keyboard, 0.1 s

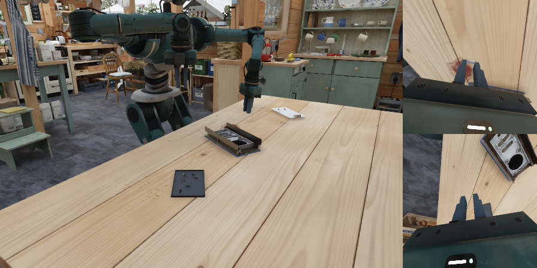R -72 184 979, 0 100 0, 100 0 -7, 16. L 219 354 1237, -9 100 3, 44 7 -90, 17. Base. Camera 436, 0 36 93, 100 0 0

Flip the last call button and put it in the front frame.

L> a13 s19 x17
